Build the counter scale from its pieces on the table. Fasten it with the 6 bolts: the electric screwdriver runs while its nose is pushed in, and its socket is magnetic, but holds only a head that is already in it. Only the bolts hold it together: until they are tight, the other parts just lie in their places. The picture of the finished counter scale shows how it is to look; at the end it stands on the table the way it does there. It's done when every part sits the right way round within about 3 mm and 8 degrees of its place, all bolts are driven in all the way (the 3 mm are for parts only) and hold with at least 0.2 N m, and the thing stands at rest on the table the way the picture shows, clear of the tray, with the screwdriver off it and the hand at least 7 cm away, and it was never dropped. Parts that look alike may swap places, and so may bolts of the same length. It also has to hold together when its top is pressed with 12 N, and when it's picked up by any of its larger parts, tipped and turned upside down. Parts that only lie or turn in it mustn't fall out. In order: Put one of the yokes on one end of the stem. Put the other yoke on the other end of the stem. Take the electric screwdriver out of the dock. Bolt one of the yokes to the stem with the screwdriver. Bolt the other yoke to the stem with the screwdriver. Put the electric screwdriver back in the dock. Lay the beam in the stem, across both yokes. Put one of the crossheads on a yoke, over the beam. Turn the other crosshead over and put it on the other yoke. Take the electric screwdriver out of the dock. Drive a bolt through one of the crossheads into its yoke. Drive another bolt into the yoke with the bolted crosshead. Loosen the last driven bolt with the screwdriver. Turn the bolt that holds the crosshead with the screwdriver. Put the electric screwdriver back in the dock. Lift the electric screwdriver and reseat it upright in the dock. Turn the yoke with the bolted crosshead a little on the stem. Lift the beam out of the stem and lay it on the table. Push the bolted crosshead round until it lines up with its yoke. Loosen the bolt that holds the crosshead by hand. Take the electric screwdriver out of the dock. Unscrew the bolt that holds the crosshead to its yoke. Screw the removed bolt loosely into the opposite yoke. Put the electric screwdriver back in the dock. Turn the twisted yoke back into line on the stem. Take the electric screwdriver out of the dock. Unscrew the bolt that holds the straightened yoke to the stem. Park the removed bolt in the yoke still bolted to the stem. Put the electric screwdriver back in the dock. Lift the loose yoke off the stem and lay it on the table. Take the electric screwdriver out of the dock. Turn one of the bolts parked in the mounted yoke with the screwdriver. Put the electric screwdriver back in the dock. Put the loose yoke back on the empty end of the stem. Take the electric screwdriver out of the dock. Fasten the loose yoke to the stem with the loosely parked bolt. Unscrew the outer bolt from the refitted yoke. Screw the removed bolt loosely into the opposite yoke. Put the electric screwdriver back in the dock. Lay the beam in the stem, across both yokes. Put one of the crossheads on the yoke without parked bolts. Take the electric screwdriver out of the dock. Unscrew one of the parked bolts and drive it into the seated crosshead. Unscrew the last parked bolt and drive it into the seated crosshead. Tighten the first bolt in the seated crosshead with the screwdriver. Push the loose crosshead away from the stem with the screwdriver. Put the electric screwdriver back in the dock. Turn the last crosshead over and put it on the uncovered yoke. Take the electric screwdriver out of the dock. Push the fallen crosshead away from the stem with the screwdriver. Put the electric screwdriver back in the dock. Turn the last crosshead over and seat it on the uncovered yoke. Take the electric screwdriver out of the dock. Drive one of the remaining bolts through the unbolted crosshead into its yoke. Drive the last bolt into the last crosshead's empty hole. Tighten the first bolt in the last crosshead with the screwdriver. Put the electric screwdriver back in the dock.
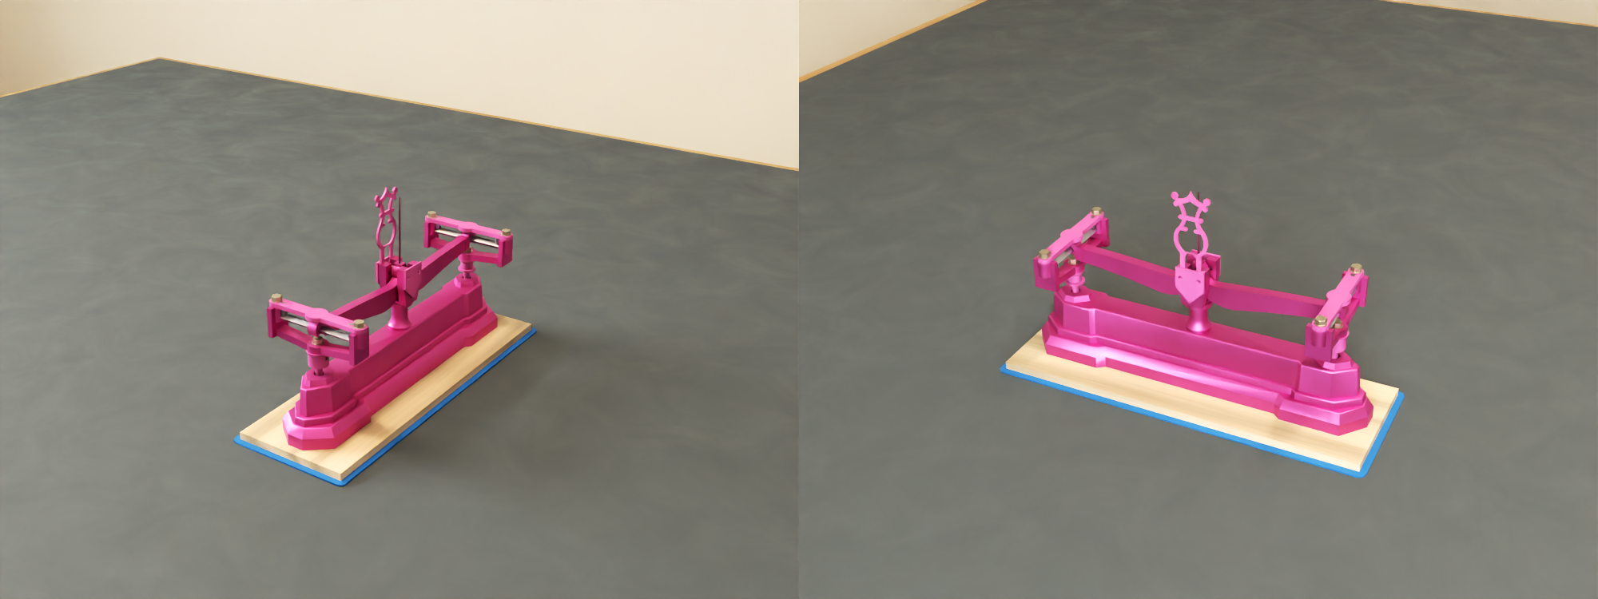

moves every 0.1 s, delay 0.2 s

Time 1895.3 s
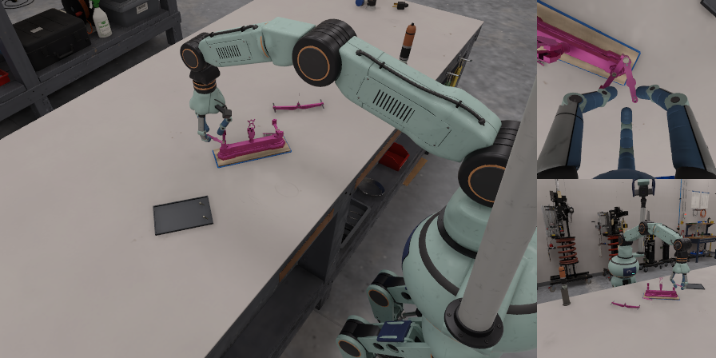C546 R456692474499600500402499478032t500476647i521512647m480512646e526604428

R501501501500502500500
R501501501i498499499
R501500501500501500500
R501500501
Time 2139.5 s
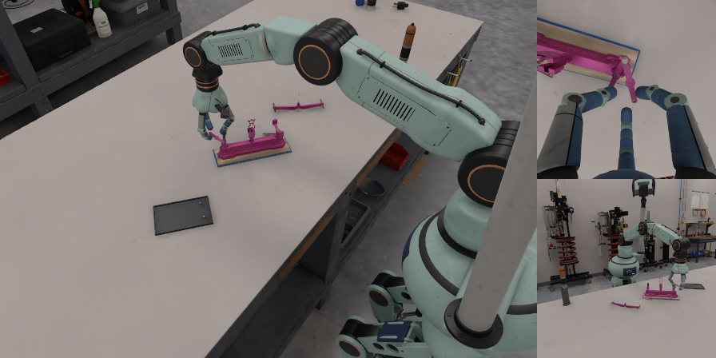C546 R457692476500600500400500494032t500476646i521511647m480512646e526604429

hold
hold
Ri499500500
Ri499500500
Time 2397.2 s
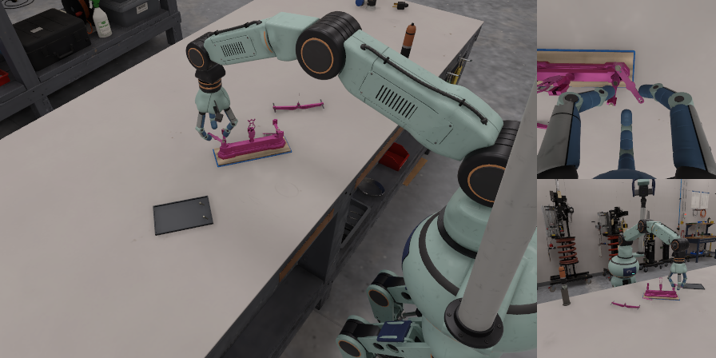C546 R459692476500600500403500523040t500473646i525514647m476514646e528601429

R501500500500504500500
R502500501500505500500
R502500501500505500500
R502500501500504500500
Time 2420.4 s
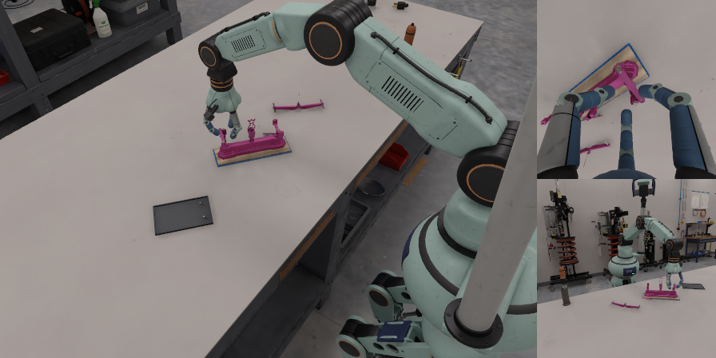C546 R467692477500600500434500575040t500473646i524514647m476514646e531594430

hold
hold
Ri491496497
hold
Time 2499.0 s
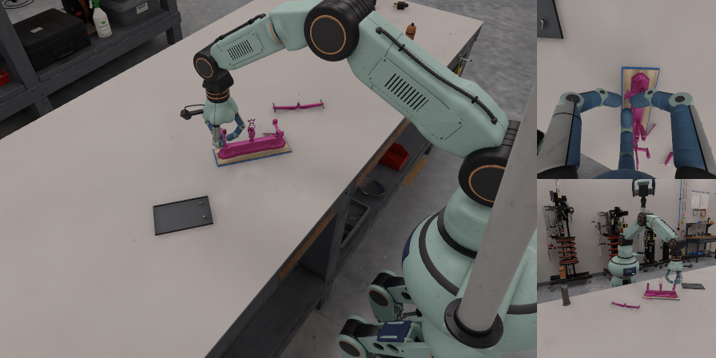C546 R465692464500600500530500596015t500484633i513508632m487508633e530588424

hold
R500500500
hold
hold
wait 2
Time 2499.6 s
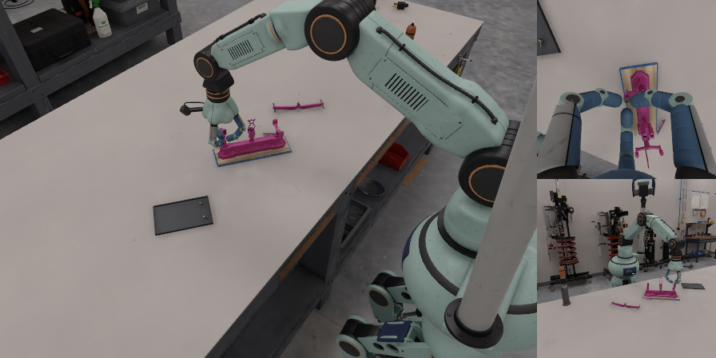C546 R465692465500600500537500593015t500484633i513508632m487508633e530588424

hold
R500501500
R500502500
R500503500
hold
R500501500
hold
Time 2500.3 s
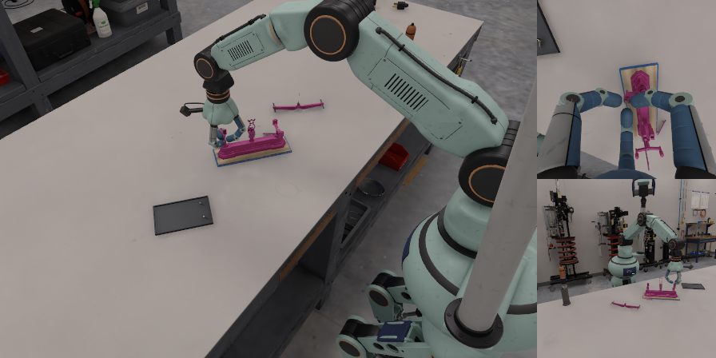C546 R465693465500600500537500593015t500484633i513508632m487508633e530588424

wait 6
Rt500502499i498499499m502498499
Rt500504497i496497497m505497496
Rt500506496i493496495m507495495
Ri494496496m506496496
Rt500502500i497498499m503498499
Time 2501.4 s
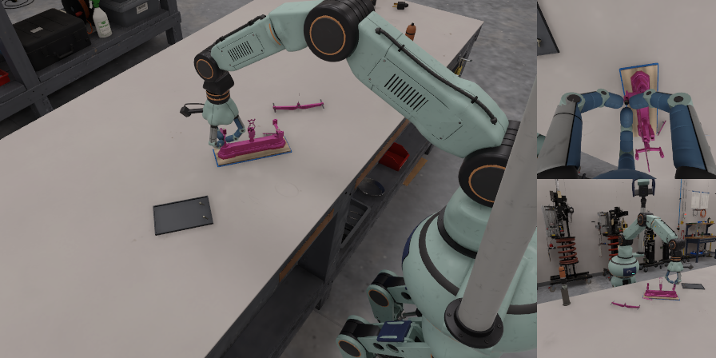C546 R465693465500600500537500593005t500488630i509505630m491505630e530589424

Rt500502500i497499499m503499499
Rt500502500i497499499
Rt500503499i496498498m504499498
Rt500502500i497499499m503499499
Rt500502499i496498498m504499498
R500501500t500502499m505498498
Rt500503499i495498498
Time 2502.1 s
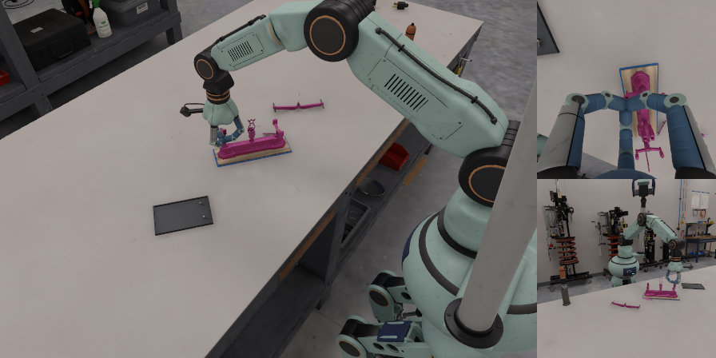C546 R465693465500600500537500593000t500492630i507504630m493503630e530589424

hold
Ri495497497
Rt500503498i495497497m506498497
hold
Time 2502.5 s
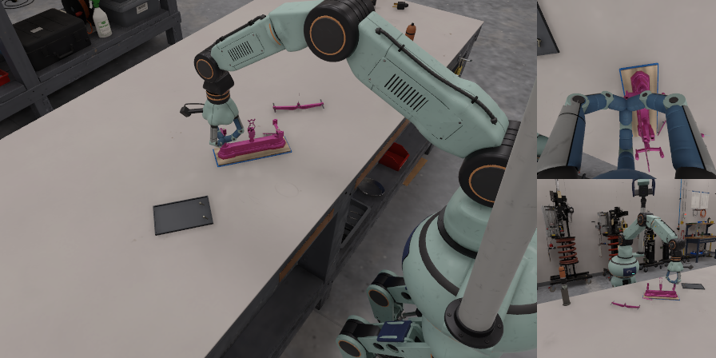C546 R465693465500600500537500593000t500492631i507504630m493503631e530589424

hold
hold
hold
hold
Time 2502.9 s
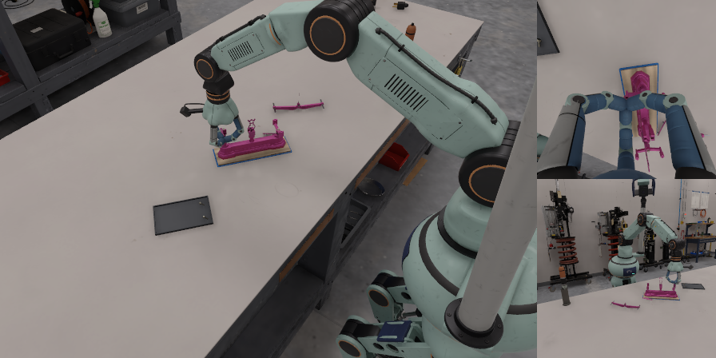C546 R465693465500600500537500593000t500492631i507504631m493503631e530589424

hold
R500502500
hold
hold
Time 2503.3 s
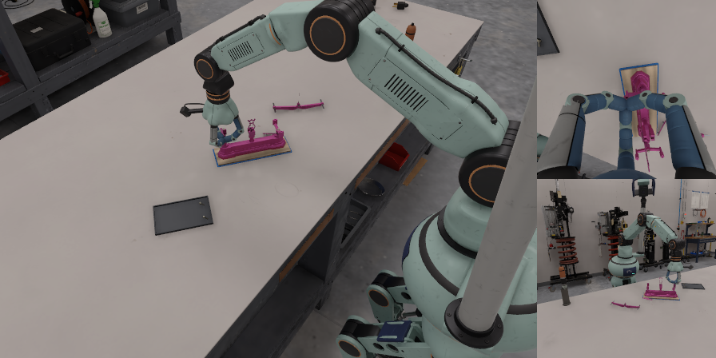C546 R465693465500600500537500593000t500492631i507504631m493503631e530589424

hold
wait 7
R501502501500497500500
R501502501500489500500
R500503500500478500500
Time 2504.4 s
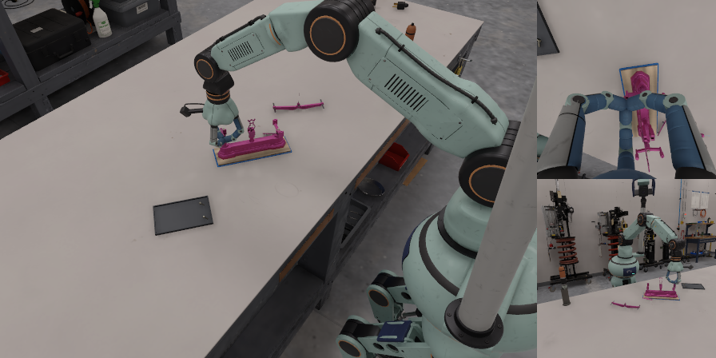C546 R465693465500600500537500593000t500492631i507504631m493503631e530589424

R500503500500466500500
R500503499500458499500
R500503499500454499500
R500503499500454500500
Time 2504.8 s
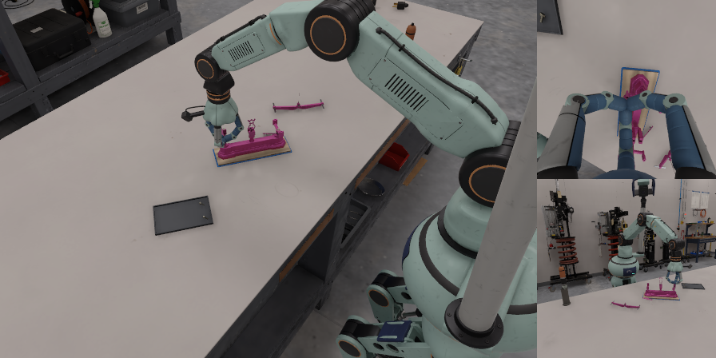C546 R465693465499600500497500600000t500492631i507504631m493503631e530589424

R501503500500454500500
R501503500500454500500
R500503500500453500500
R499502500500453500500
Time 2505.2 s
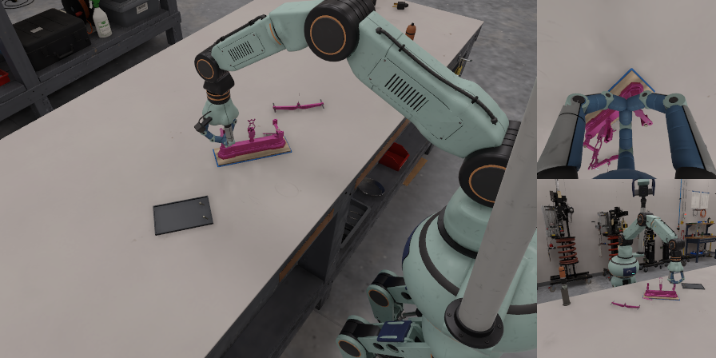C546 R465693465499600500434500575000t500492631i507503630m493503630e530588424

R499502500500454500500
R500502500501454500500
R500502500501454500500
R500502500500454499500
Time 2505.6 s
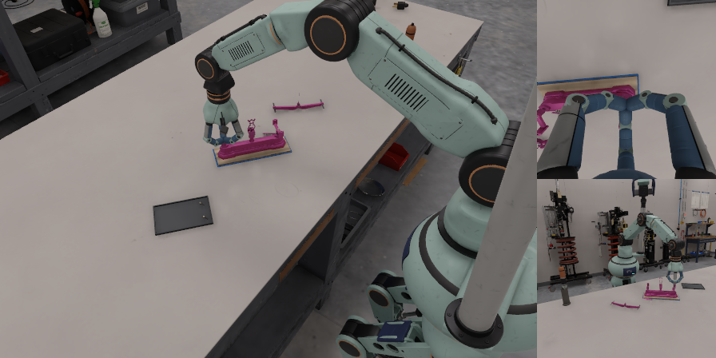C546 R465693465499600500401499515000t500492631i507503630m493502630e530588424

R500502500500454499500
R500502500500457500500
R500502499500465500500
R500502500500476500500
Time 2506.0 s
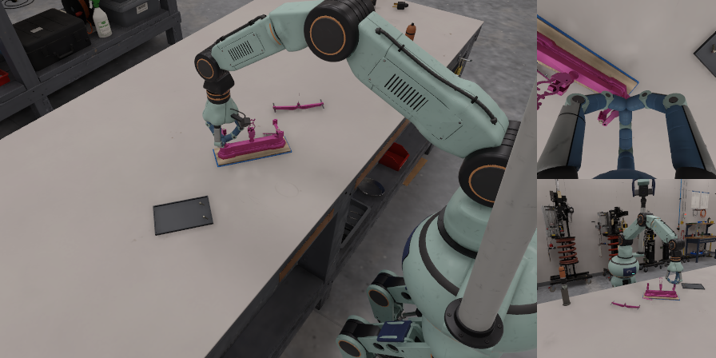C546 R465693465499600500414499448000t500492631i507503630m493502630e530589424

R500502500500488500500
hold
hold
hold
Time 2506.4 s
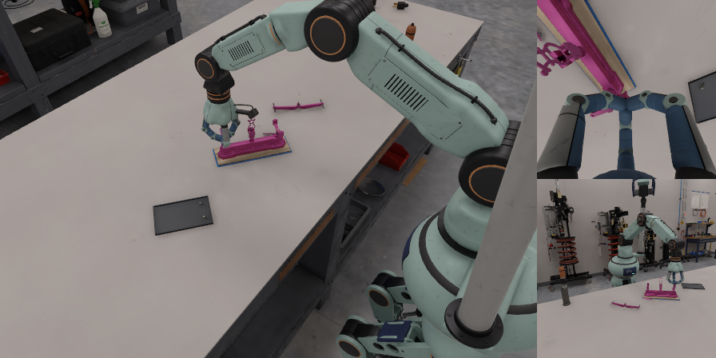C546 R465693465499600499433499425000t500492631i507503630m493502630e530589424

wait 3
Rt500503499i495498498m505499498
Rt500499500i500501500m500501500
Rt500495501i504503501m496504501
Rt500493501i506504502m494505502
R500501500i506504503
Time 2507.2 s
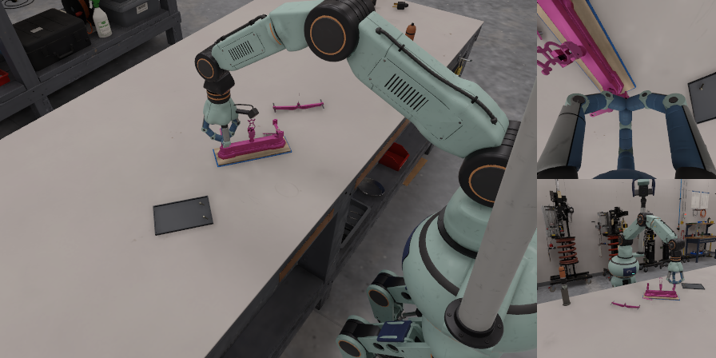C546 R465693465499600499433499425001t500491631i507504630m493503630e530589424

Rm496503502
Rm498501501
R500499500
R500498500
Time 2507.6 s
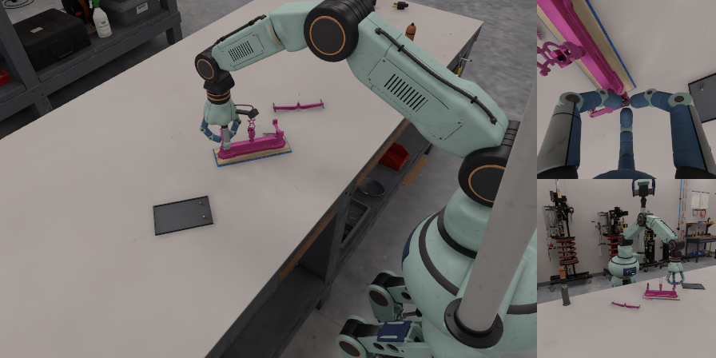C546 R465694465499600499433499425014t500485632i513508633m487507632e530589424

R500497499
R500497499
R500498500
hold
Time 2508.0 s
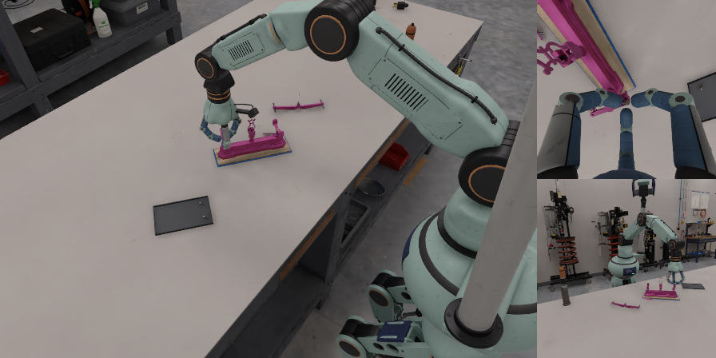C546 R465693465499600499433499425015t500485632i513508633m487507633e530588424

hold
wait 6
R500500500500504500500
R500500500500513500500
R500500499500524500500
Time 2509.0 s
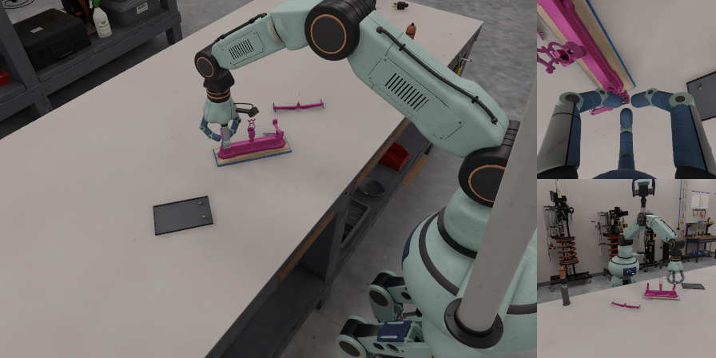C546 R465692465499600499433499426015t500485632i513508633m487507633e531588424

R500499499500535500500
R500499500500542500500
R500500501500545500500
R500500501500546500500
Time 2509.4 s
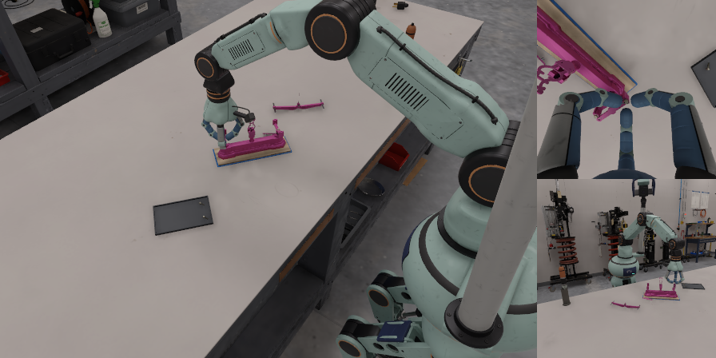C546 R465692464499600500408499460015t500485632i513508633m487507633e531588424

R500500500499546500500
R500500500499545500500
R500500500500546500500
R500500500500546500500
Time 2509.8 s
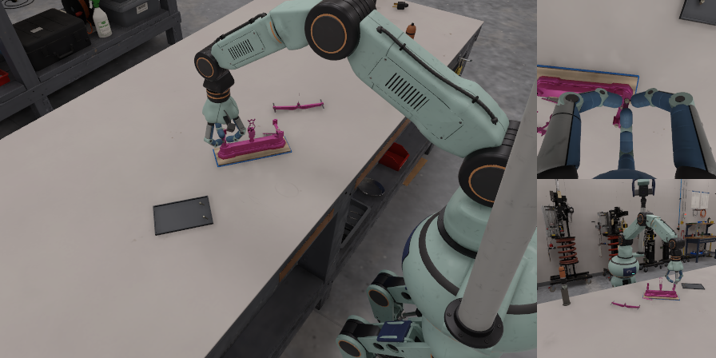C546 R465692464500600500402500520015t500485632i513508633m487507633e531588424

R500500500500546500500
R500500500500546500500
R500500500500545500500
R500500500500545500500
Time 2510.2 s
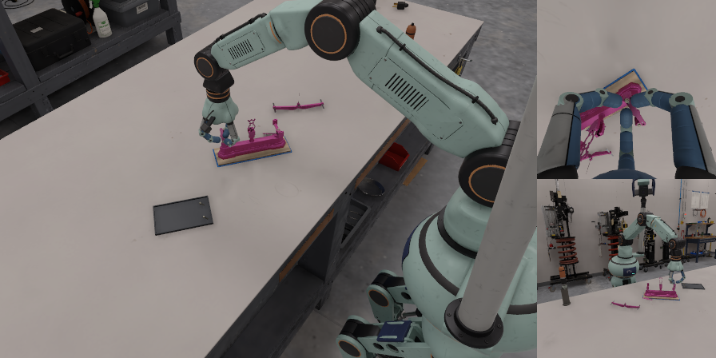C546 R465692465500600500446500584015t500485632i513508633m487507633e530588424

R500500500500546500500
R500500500500543501500
R500500500500533501500
R500500500500522500500
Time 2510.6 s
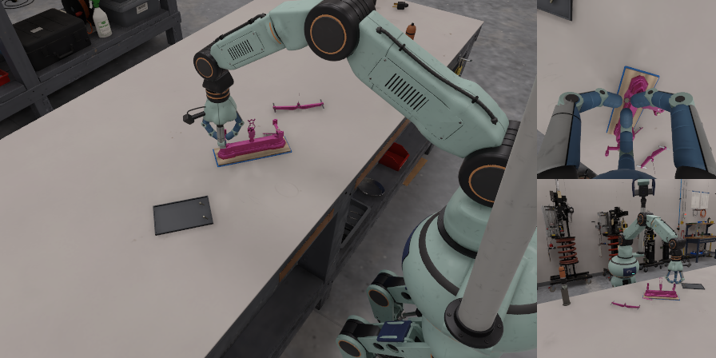C546 R465692465500600500504500600015t500485632i513508633m487507633e530588424

R500500500500510500500
hold
R500500500500500500500
hold
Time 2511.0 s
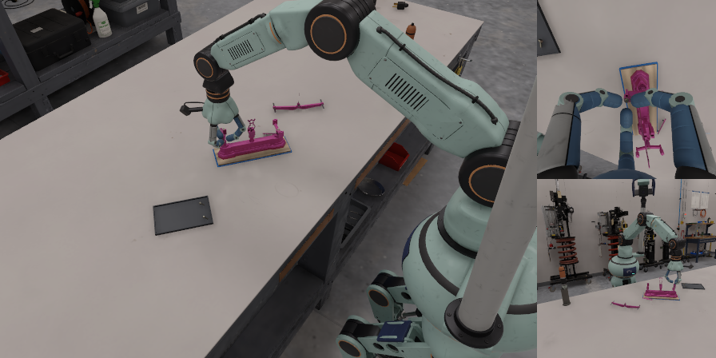C546 R465692465500600500538500592015t500485632i513508633m487507633e530588424

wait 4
R500501500
R500502500
R500502500
R500502500
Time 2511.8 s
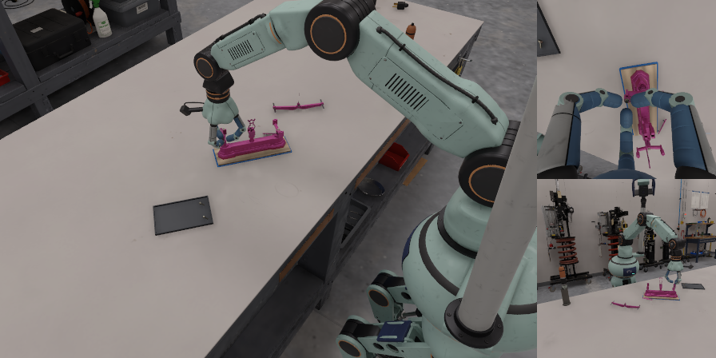C546 R465693465500600500538500592015t500485632i513508633m487507633e530588424

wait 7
Ri499499499m501500500
Rt500502499i496498497m503498498
Rt500504498i494496496m506497496
Rt500505497i493496495m507496495
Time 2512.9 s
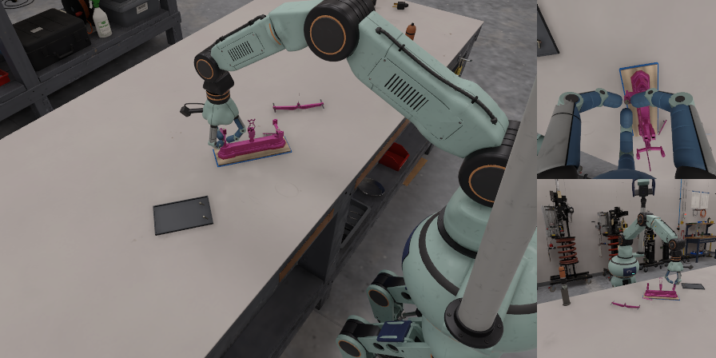C546 R465693464500600500538500592014t500485632i513508633m487507633e530588424

Rt500504498i495497497m505497497
Rt500503499m503498499
Rt500500501i499500501m501500501
Rt500502500i497499499m503499499
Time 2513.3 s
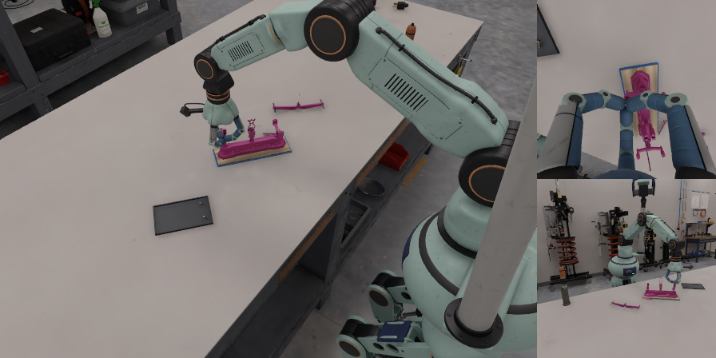C546 R465693464500600500538500592001t500490630i507503629m492504629e530588424

Ri496499499m504498499
Rt500503499i496498498m504498498
Rt500501500i498499499m502499499
Rt500503499i496498498m504498498
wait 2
Rt500503499i495498498m505498498
Rm505498497
Rt500504498
Rt500502499i497499498m503499498
Ri497499499m503499499
R501501500
hold
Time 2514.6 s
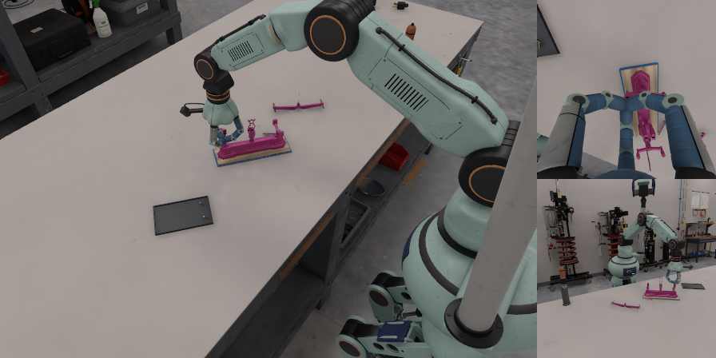C546 R465693464500600500538500592000t500492631i506503631m493503631e530588424

R500502500t500503499i496498498m504498498
Rt500503498m504498497
Rt500504498i495498498m505497497
Ri495497497m506497496
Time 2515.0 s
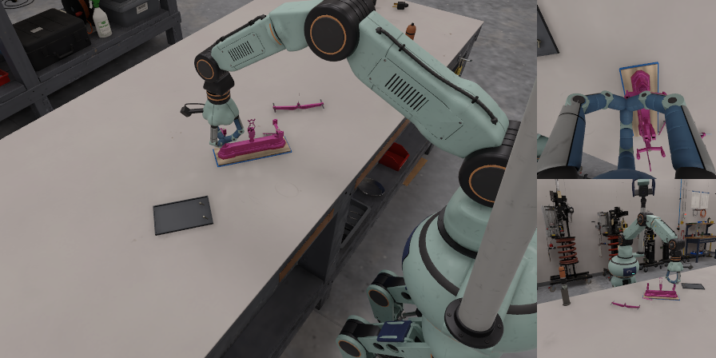C546 R466693464500600500538500592000t500492632i506503631m493503632e530588424

Rt500505497i494497497
hold
hold
hold
